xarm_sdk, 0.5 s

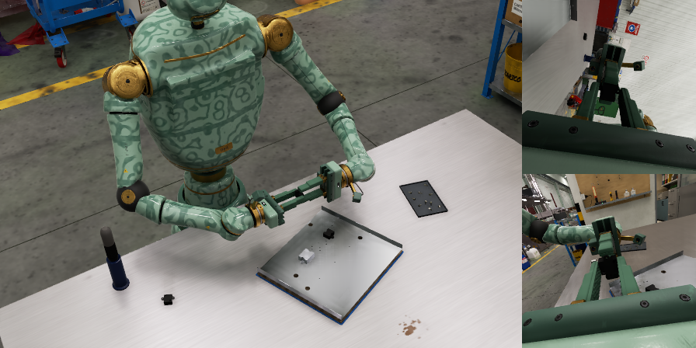R 440 79 138, 2 100 0, 100 -2 0, 26. L 441 100 139, -1 -100 0, 0 0 100, 31. Base. Camera 1608 -652 1380, -68 36 -64, 51 86 -5
right.set_servo_cartesian([440.2, 79.5, 138.5, 142.9, -89.8, 126.1])
right.set_gripper_position(198)
left.set_servo_cartesian([441.2, 100.3, 139.1, 90.0, -0.1, -0.7])
left.set_gripper_position(238)
base.move(0.0, 0.0, 0.0)

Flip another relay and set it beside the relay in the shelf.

right.set_servo_cartesian([440.1, 79.5, 138.6, 147.4, -89.7, 121.7])
right.set_gripper_position(159)
left.set_servo_cartesian([440.8, 97.7, 138.9, 90.2, 0.4, -0.7])
left.set_gripper_position(192)
